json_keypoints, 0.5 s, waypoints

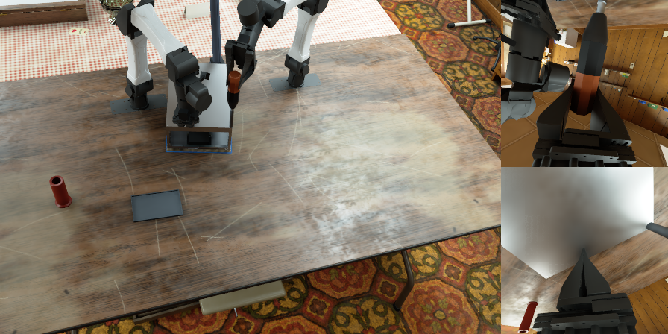R 302 -149 893, 8 10 -99, 48 87 13, 0. L 347 -49 1066, 77 -54 -35, 58 82 1, 34. Camera 1401 -410 2071, -58 25 -78, 29 95 9
{"right": {"points": [292.4, -161.9, 1011.6, 297.7, -158.0, 891.4, 307.3, -140.7, 894.0]}, "left": {"points": [254.9, 15.8, 1108.5, 362.3, -26.9, 1066.5, 331.2, -70.8, 1066.2]}}

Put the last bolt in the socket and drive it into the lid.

{"right": {"points": [293.2, -161.3, 1012.8, 297.5, -157.9, 892.5, 307.2, -140.5, 895.0]}, "left": {"points": [254.8, 17.7, 1108.4, 358.9, -30.2, 1066.4, 333.1, -65.9, 1066.2]}}
